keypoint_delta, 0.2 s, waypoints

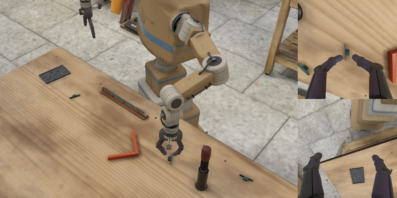R -346 1006 1702, 0 100 0, 44 0 -90, 126, tips 0 -74 146, 0 74 147. L 72 1134 921, 0 100 0, -99 0 10, 24, tips 0 20 146, 0 -20 146. Base. Camera 1178, -1 67 74, 100 1 0

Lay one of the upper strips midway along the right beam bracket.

R500500500i500500500 L492505493497501500506501500t500500500i500499500 B500500500
